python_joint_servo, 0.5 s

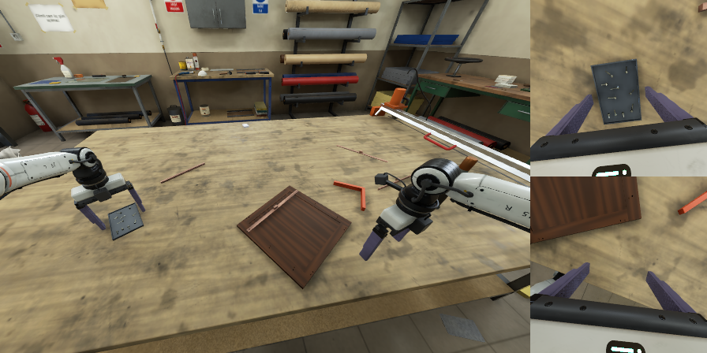R joints 84 48 -93 93 -95 83 9, 496 -264 835, 0 0 -100, 59 -81 0, 128. L joints 89 61 -121 44 -66 68 30, 468 625 781, 0 0 -100, 78 -62 0, 118. Torso joints 334. Base. Camera 154 17 1315, 77 15 -62, 20 -98 0
right.servo_j([1.466, 0.842, -1.628, 1.618, -1.651, 1.440, 0.149])
right.gripper.move(0.128)
left.servo_j([1.550, 1.068, -2.107, 0.767, -1.158, 1.190, 0.520])
left.gripper.move(0.118)
torso.move(0.334)
base.move(0.000, 0.000, 0.000)

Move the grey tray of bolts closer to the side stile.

left.servo_j([1.525, 1.063, -2.103, 0.760, -1.148, 1.172, 0.516])
left.gripper.move(0.100)
